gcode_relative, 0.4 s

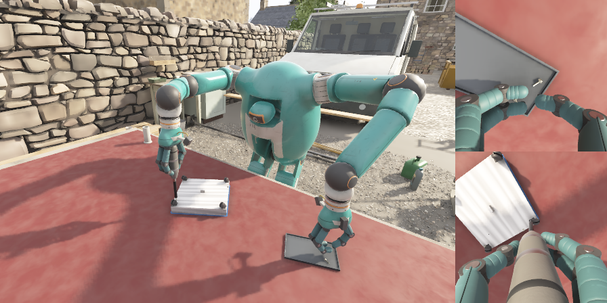R 627 -58 933, 2 -1 -100, 99 12 2, 24, tips 0 -21 145, 12 21 146, -12 20 146. L 487 439 787, -1 9 -100, -75 66 7, 8, tips 0 13 129, 12 -12 131, -12 -12 131. Base. Camera 1048 486 1312, -72 -55 -43, -61 79 2

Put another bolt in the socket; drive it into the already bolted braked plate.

T1 G91 G1 X0.4 Y-0.4 Z-10.2 A0.0 B0.0 C0.0 S9.5
T2 G91 G1 X0.0 Y0.0 Z0.0 A0.0 B0.0 C0.0 S8.0
